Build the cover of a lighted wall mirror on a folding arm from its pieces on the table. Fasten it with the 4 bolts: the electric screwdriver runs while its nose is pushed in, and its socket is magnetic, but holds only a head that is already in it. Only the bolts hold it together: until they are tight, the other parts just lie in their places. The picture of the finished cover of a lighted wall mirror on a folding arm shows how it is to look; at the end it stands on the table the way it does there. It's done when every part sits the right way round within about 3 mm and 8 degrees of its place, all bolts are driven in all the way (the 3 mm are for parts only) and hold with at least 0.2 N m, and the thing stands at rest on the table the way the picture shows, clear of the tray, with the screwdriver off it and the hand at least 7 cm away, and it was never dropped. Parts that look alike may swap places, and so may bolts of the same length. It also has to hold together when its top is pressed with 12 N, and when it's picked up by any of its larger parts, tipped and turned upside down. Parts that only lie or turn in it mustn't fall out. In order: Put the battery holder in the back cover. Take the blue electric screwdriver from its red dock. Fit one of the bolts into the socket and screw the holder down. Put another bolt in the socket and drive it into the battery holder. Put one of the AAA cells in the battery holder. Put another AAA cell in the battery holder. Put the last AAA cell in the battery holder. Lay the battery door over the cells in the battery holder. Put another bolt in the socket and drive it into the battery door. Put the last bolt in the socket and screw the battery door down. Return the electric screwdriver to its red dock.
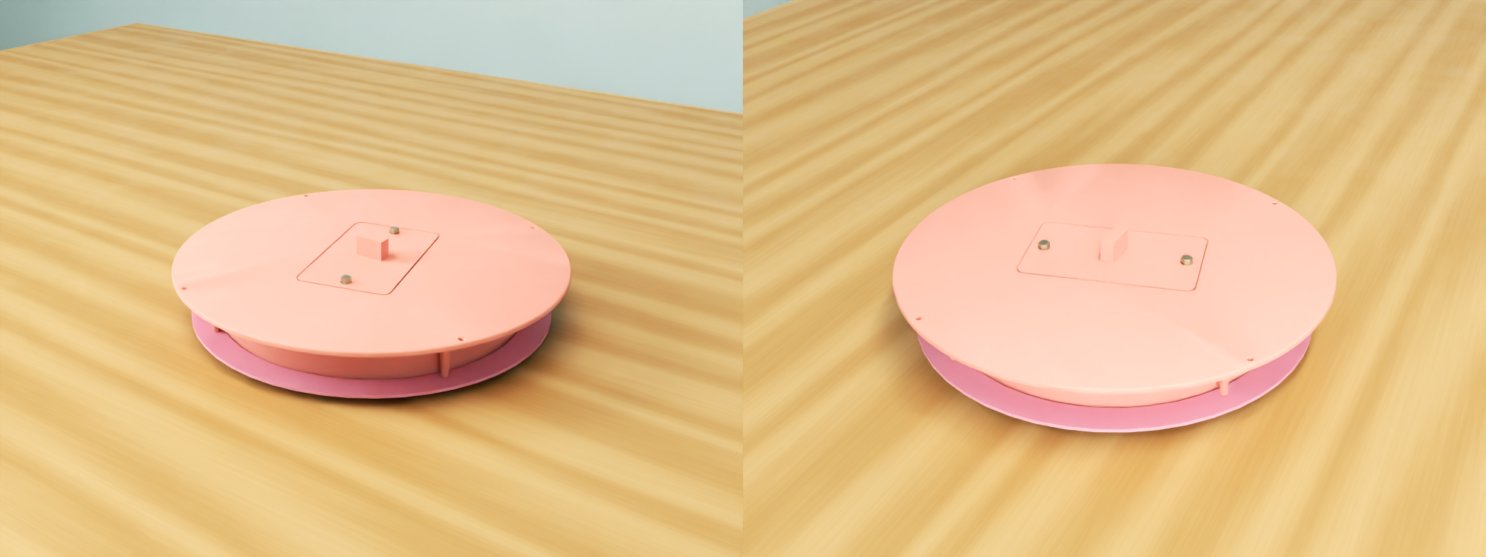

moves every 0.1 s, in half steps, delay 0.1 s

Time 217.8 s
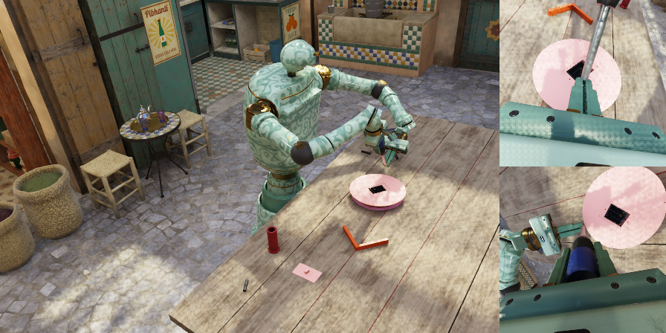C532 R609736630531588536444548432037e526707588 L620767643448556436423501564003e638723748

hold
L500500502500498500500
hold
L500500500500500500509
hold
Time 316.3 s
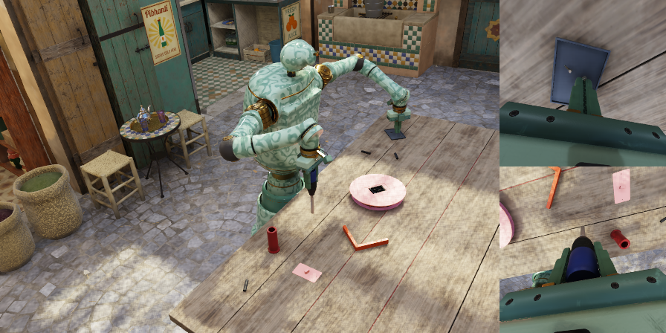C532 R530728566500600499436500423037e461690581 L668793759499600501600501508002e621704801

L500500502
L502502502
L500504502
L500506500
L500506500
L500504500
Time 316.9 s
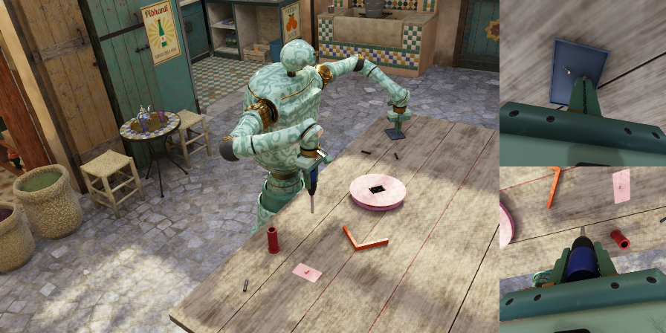C532 R530728566500600499436500423037e461690581 L669794759499600501600501508002e621704801

L500504502
L500504502
L500500500
L500500502
hold
hold
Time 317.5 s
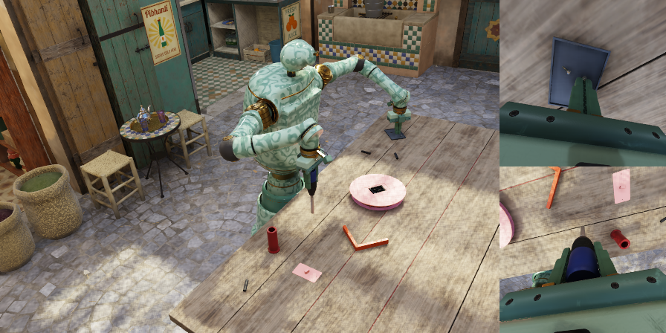C532 R530728566500600499436500423037e461691581 L669794759499600501600501508002e621705801

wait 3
L498500502500500500514
L498500502500500500508
hold
L500498500
hold
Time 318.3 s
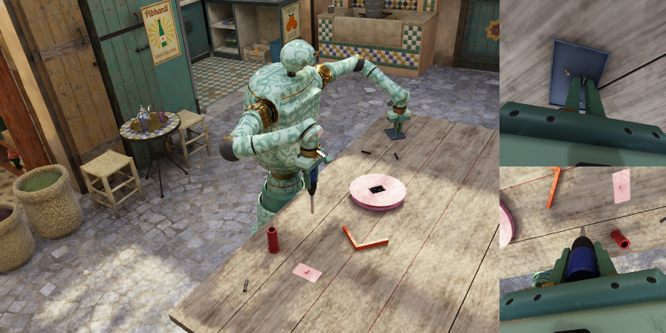C532 R530728566500600499436500423037e461691581 L669794759499600501600501508010e621705801

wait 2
L498498500
L498496500
L498494500
L498490500
L498488500
L498488500
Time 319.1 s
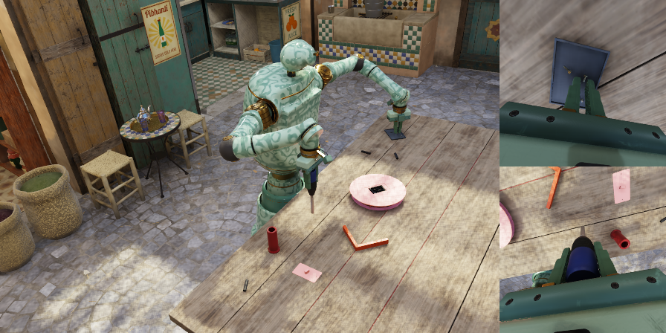C532 R530728566500600499436500423037e461690581 L669793759499600501600501508010e621704801

L498490502
L500492502
hold
hold
hold
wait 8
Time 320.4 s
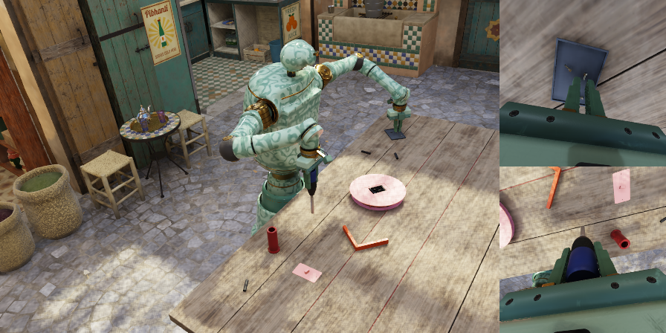C532 R530728566500600499436500423037e461690581 L668791759499600501600501508010e620703802

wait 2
R501494504 L498496500
R508490507502500500500
R522488516504500497500
R536488527505500495500
R552490542507500492500 L500502500
R564492550511500492500 L500504500
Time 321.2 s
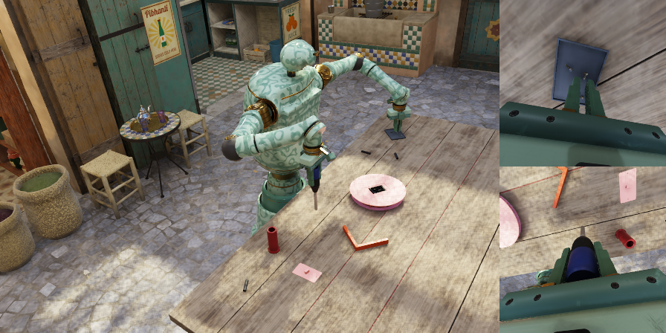C532 R534726570502600502436503423037e465689580 L668790759499600501600501508010e620703802

R575494556512500491500
R582496558512500489500 L498502500500500498500
R582498560512500487500
R581498563512500487500
R581496565512500489500
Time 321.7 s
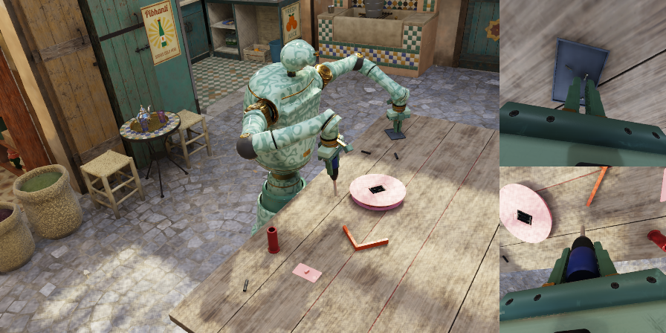C532 R555726584511599512437516424037e479688578 L668791759500600501600500508010e620703802

R583494564514500489500
R583494564514500487500
R583496566512500487500
R585496564512500487500
R587494561514500489500
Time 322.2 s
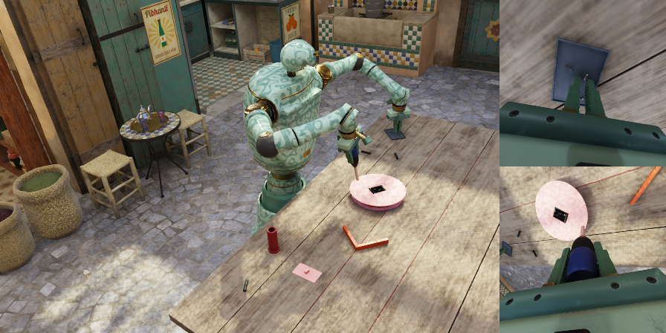C532 R577725602520595523439531427037e497689578 L668791759500600501600500508010e620703802

R580494559512500489500
R572494559512500489500
R566494553512500489500
R561494546510500490500
R544494534507502492500
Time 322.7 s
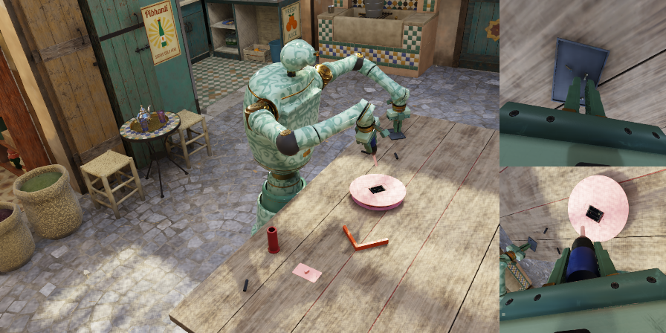C532 R598725618528590534443544431037e514691583 L668791759500600501600500508010e620703802

R525496523503502495500
R510496510
R500496502502500498500
hold
hold
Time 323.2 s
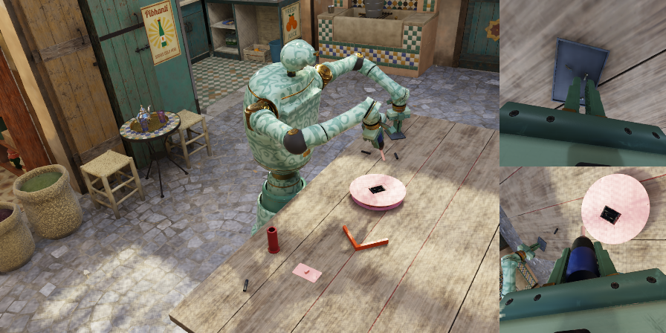C532 R605725623532588537444548433037e520692585 L668791759500600501600500508010e620703802

hold
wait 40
L500500500500502500500
L500504502500504500500
L500506502500504500500
L500508502500506500500
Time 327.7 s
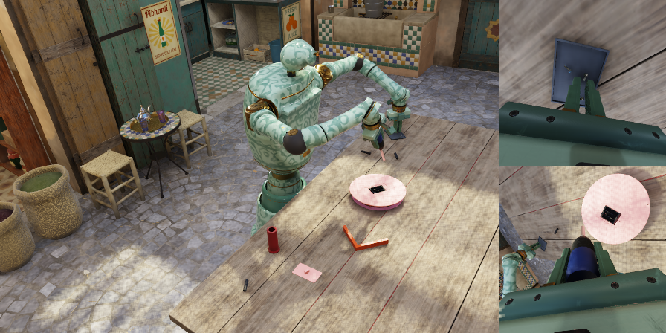C532 R605725623532587537444549433037e520692585 L668792759500600501600500506010e620703802

L502508502
L502506502500502500500
L500504500
L498506500
L498506500
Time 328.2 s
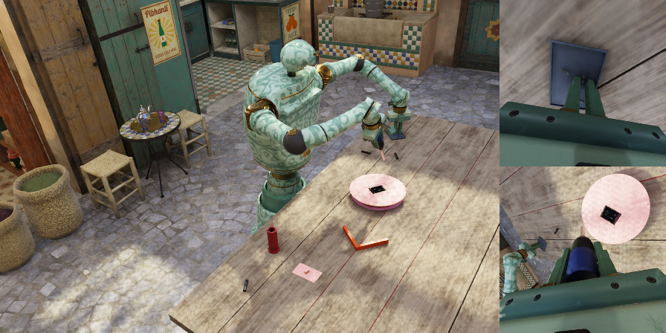C532 R605725623532587537444549433037e520692585 L669794759499600501600500503010e621704801

L500506500
L498504500
L500498500
hold
hold
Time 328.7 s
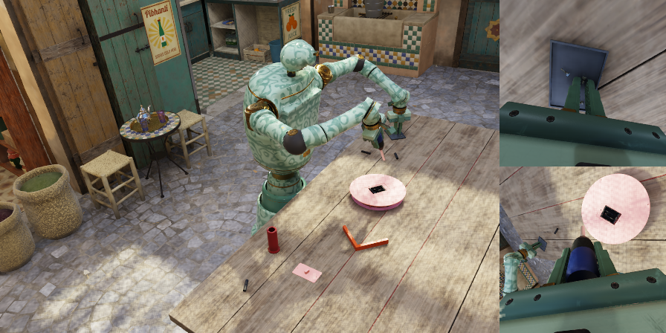C532 R605725623532587537444549433037e520692585 L669795759499600501600501503010e621705801

hold
hold
L498500500
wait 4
L500498502500500500490
hold
hold
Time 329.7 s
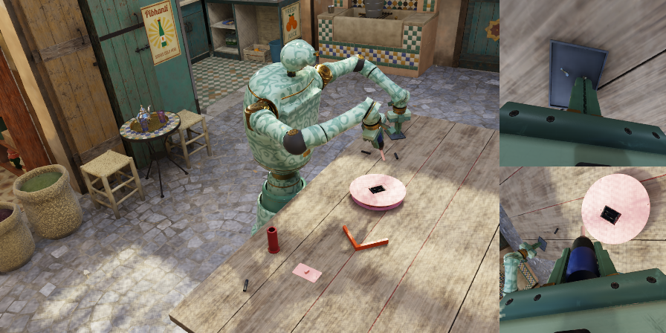C532 R605725623532587537444549433037e520692585 L669795759499600501600500503002e621705801

L498500500
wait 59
L500498500
L500492500
L498484498
L494474493502494500500
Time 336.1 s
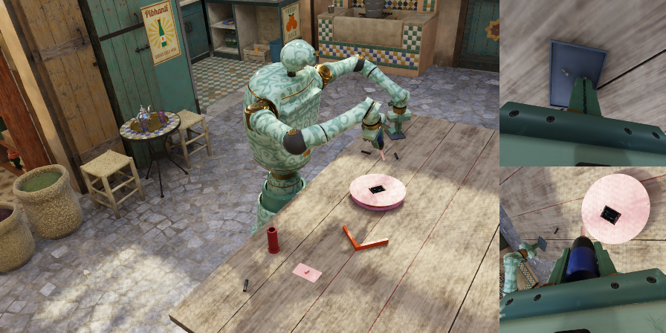C532 R605725623532587537444549433037e520692585 L669794759499600501600500503002e621704801

L491462486506486501500
L489446476511474502500
L487438466515462503500
L483444457518454506500
L477454448520448508500
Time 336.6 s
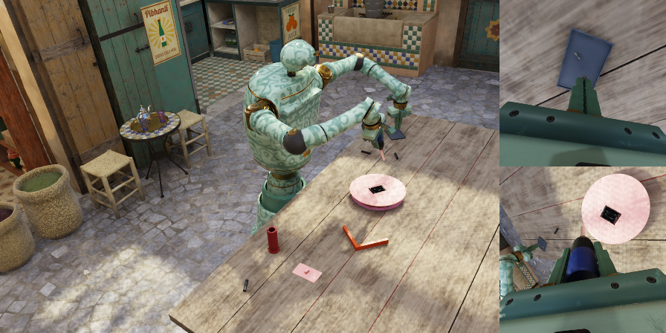C532 R605724623532587537444549433037e520692585 L667783754498600508597500522002e621703801

L468468433520444510500
L458478419521442514500
L454486409520440516500
L454492406516442517500
L458494409514444518500
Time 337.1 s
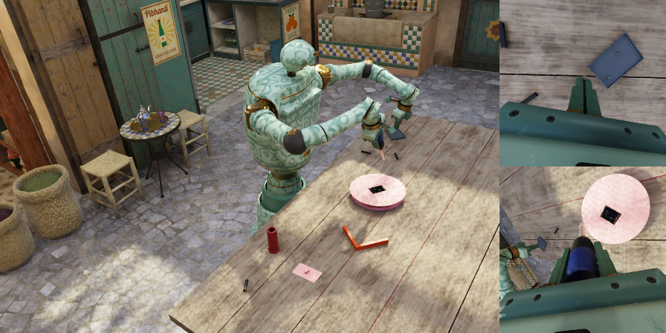C532 R605725623532587537444549433037e520692585 L658775735480596521573501568002e631710785

L461492410512444518500
L462492408510444520500
L461494404506442521500
L459496404505444522500
L458496407503446522500
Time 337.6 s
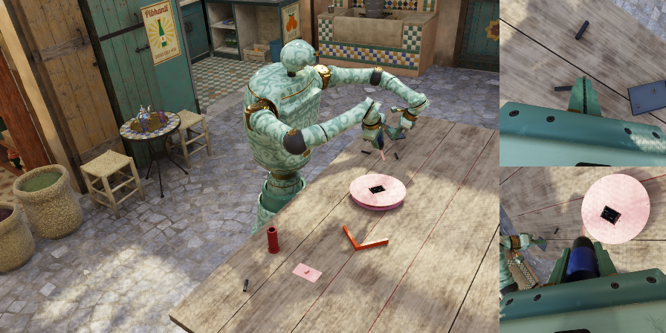C532 R605725623532587537444549433037e520692585 L647773709453587513528501596002e639712765

L459494402500444520500
L461492400496440521500
L463492403494442522500
L464492407492444522500
R498498502 L465490401490442520500
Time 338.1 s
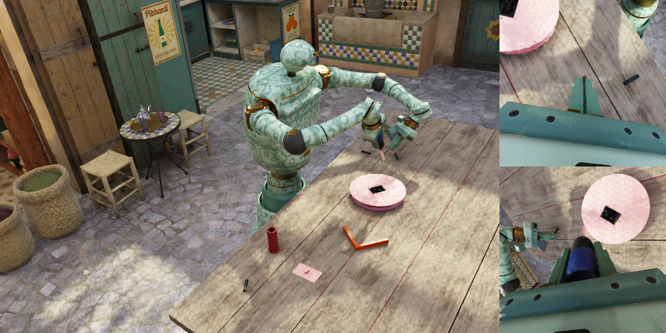C532 R605725623532587537444549433037e520692585 L636772683436575484476500597002e639716755

R498500502 L466490397488442519500
R501502506 L467490403485444517500e493520506
R504506507 L471492412484448513500
R506510507 L475492430488460509500
R506514507 L474492444491474506500
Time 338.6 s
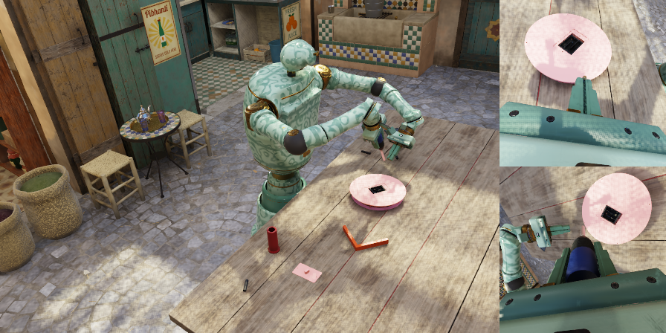C532 R606726624532587537444549433037e520693585 L628770657442561446432500573002e638722754

R506518509 L474492456495486503500
R506518509 L477492466496494499500
R506514509 L480492474498498498500
R504512507 L484492481
R501508506 L487494488
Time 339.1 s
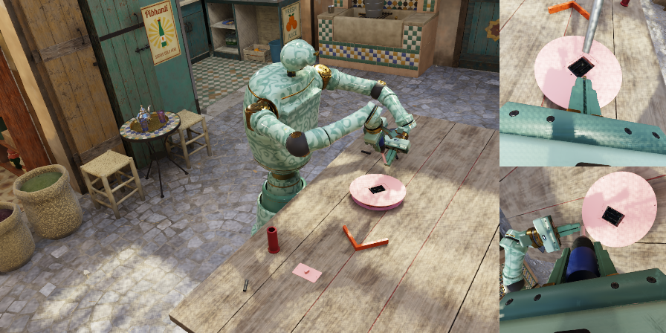C532 R608731626532587537444549433037e522696586 L621768645448556436423501563002e637724749

R500502502 L491498494
L495498497
hold
R498496502
hold
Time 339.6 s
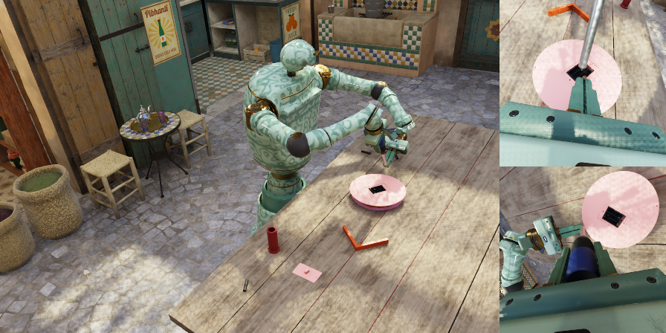C532 R608732626532587537444549433037e523697586 L619767643448557436423501563002e637724748

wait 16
R497500505
R496504509
R496508511
R498508511
R500506510
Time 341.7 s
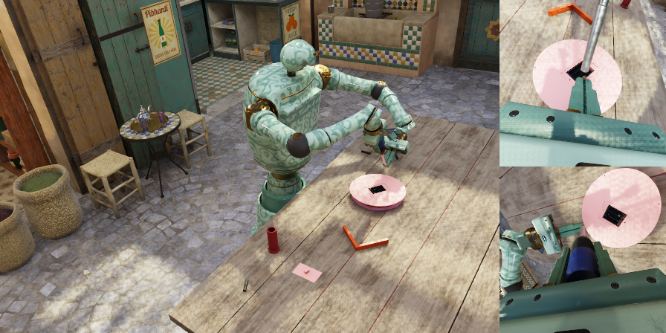C532 R608734628532587537444549433037e523697586 L619767643448557436423501563002e637724748

R500504508
R499502504
R498500502
R498500500
R498502498
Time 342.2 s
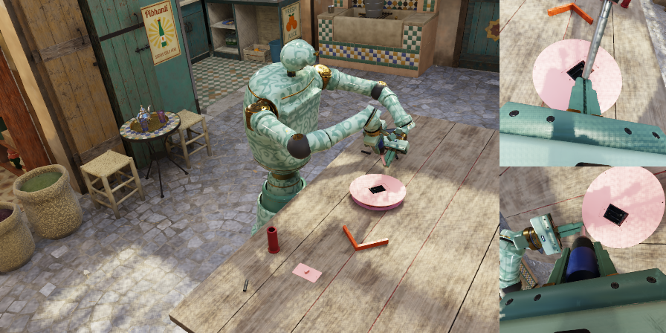C532 R608735629532587537444549433037e523698586 L619767643448557436423501563002e637724748

R500502498
R502500498 L498496500
hold
R503498504
R502498508
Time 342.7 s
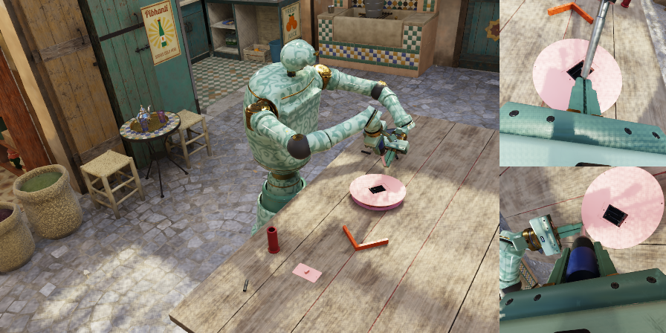C532 R608736629532587537444549433037e523698586 L620767643448557436423501563002e637724748

R500500508
R500502508
R499506506
R501508504
R500508502
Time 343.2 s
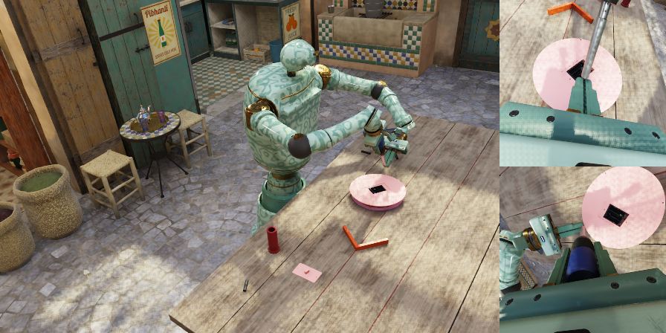C532 R608736630532588536444548432037e524698587 L620768643448557436423501563002e637724748

hold
R498506502
hold
hold
R498500500
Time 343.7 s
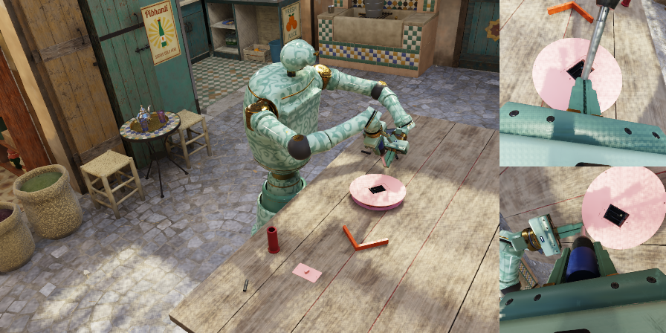C532 R608737630532587537445549433037e523699586 L620768643448557436423501563002e637724748

R498496498
R498492498
R496492499
R496492499
hold
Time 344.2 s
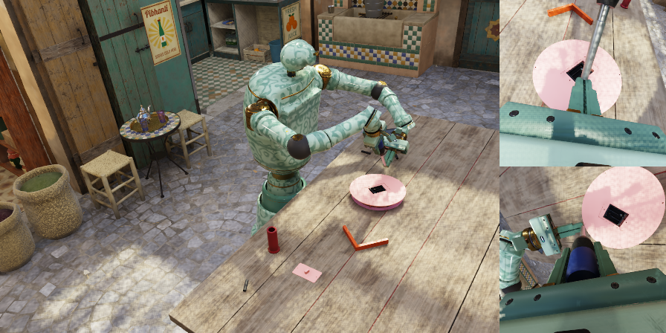C532 R608736629532587537444549433037e523699586 L619767643448556436423501563002e637724748

R498496500
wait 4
L500498502
hold
hold
L498498500500500500514
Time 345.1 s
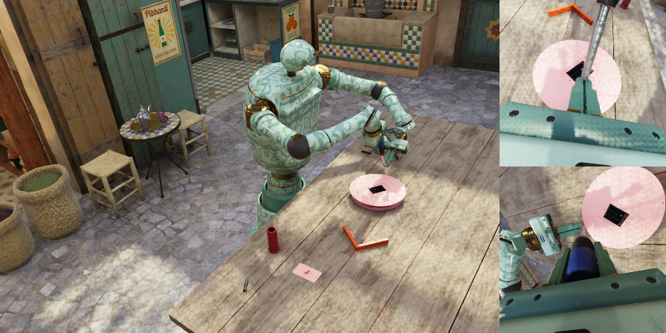C532 R608736629532587537445549433037e523699586 L619767643448556436423501563002e637724748

L498498500500500500508
L498498500
hold
hold
R498494500 L498498502
R498492498 L501496504
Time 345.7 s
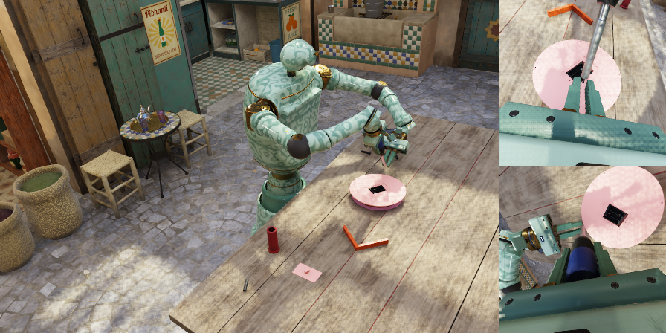C532 R608736629532587537444549433037e523698586 L619767643448556436423501563010e637724748

R498490498498500502500 L504492507
R498490498495500505500 L509486512
R502498500484500512500 L511488514
R507510503474500520500 L509496512
R510522508465500528500 L501514504
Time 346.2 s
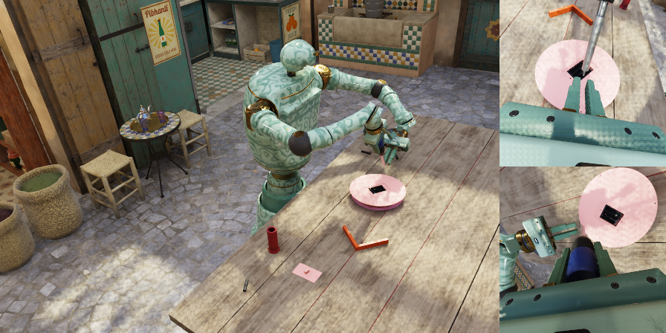C532 R608735628527591532442542430037e525695588 L621765645448556436423501563010e638723750

R513530512461500531500 L490532492
R512532510467500527500 L482544481
R510530508474500520500 L477548476
R505526505484500512500 L476548474
R500524502493500506500 L481542477
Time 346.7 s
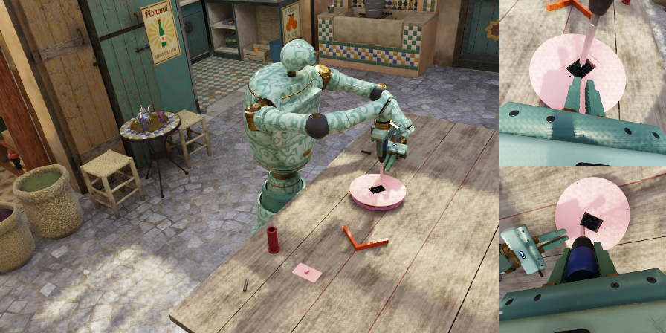C532 R611743631503600502436504423037e542687602 L618774642448556436423501564010e636728746

R498522500 L487534484
R500518500 L492526489
R500510500 L497516496
R498504500 L498506498
R498500502
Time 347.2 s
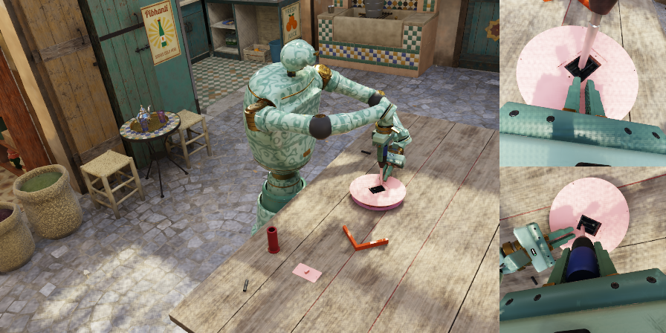C532 R612749631501600499436500423037e545690604 L616783638448556436423501564010e633733742

R498498502
hold
hold
hold
hold
hold
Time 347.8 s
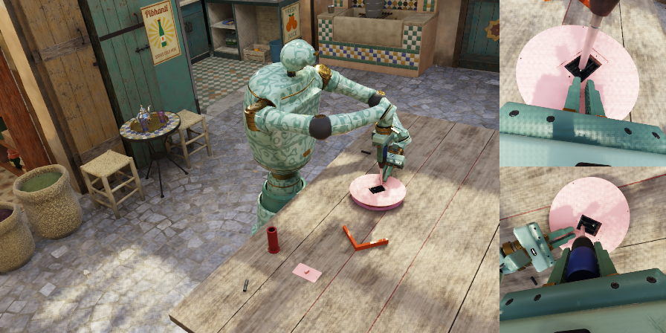C532 R612749631501600499436500423037e545690604 L615783638448556436423501563010e633733741

hold
hold
hold
hold
hold
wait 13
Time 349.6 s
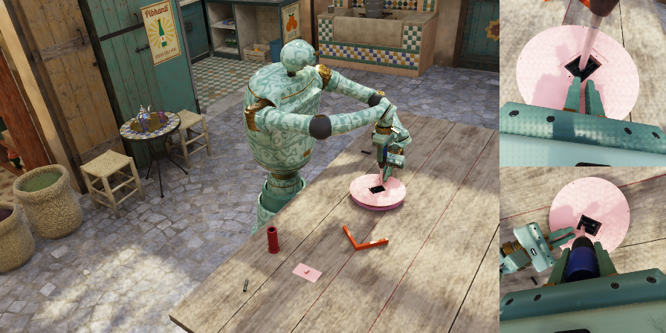C532 R612749631501600499436500423037e545690604 L615783638448556436423501563010e633733741

hold
hold
hold
hold
hold
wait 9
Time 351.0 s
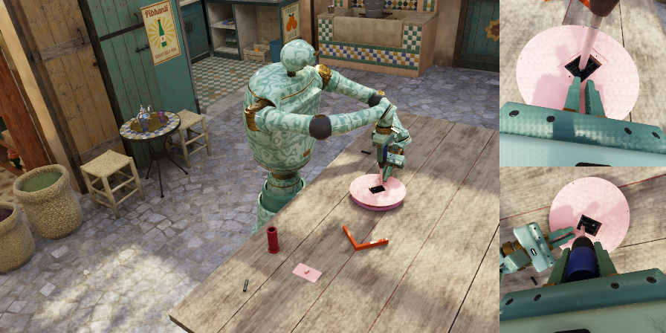C532 R612749631501600499436500423037e545690604 L615783638448556436423501563010e633733741

hold
hold
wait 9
R498500500 L500500500
R498504500 L500502500
R498508502 L498504500
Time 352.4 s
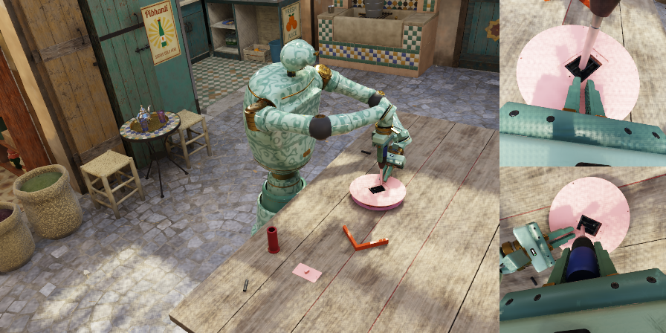C532 R612750631501600499436500423037e545690604 L616783638448556436423501563010e633733741

R498512502 L498504500
R498512502 L498506502
R498508500 L498506502
R498502500
hold
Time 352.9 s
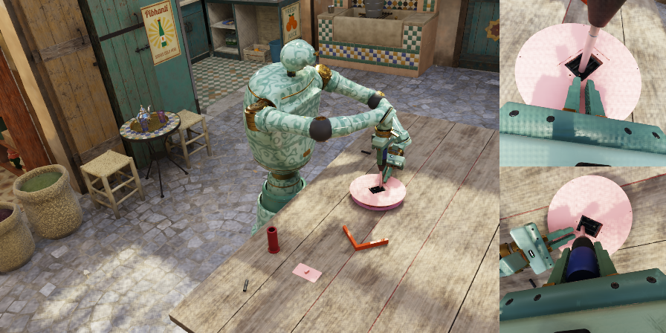C532 R611753631501600499436500423037e545692604 L615784638448556436423501563010e633734741

R500498500
L498504502
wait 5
R500498502
hold
R500500502
hold
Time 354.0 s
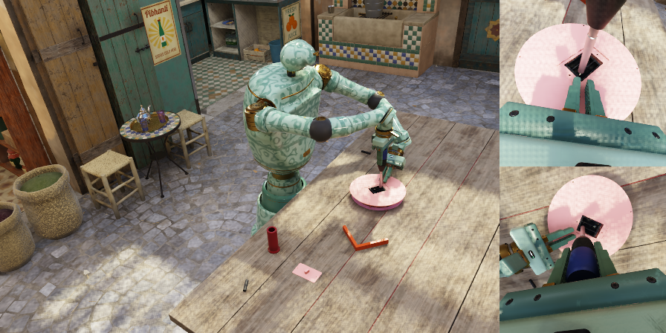C532 R612754631501600499436500423037e545693604 L615784638448556436423501563010e633734741

R500502500
R500502500
R498502500
R498502500
R498502500
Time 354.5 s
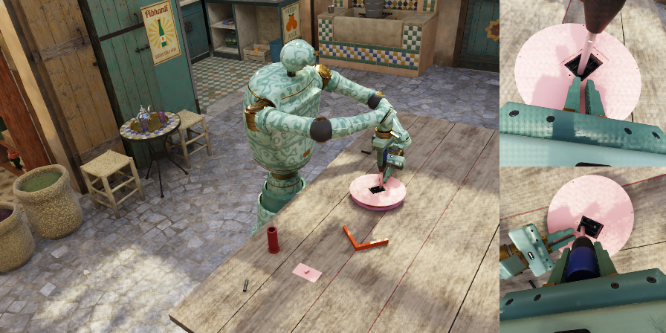C532 R612755631501600499436500423037e545693604 L615784638448556436423501563010e633734741

R498502500
R500500500
R500500500
hold
R500498500 L500500500500500500500
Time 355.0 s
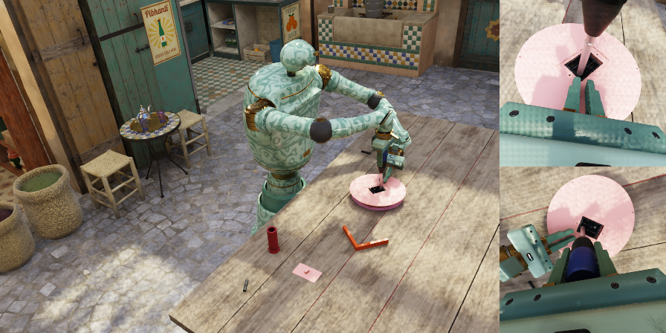C532 R612756631501600499436500423037e545694604 L615784638448556436423501563010e633734741

hold
hold
R498498500
hold
hold
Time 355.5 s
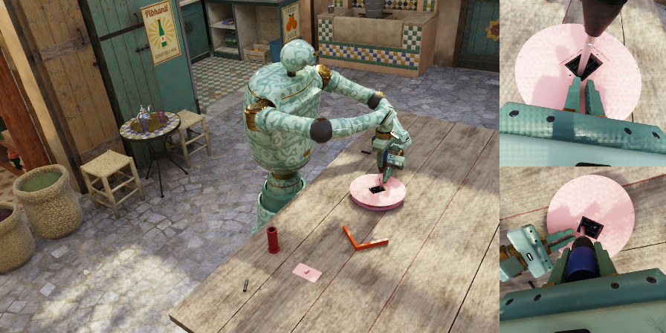C532 R612756631501600499436500423037e545694604 L616784638448556435423501563010e633734741

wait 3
R498500500
R498504500
R498508500
R500510500
hold
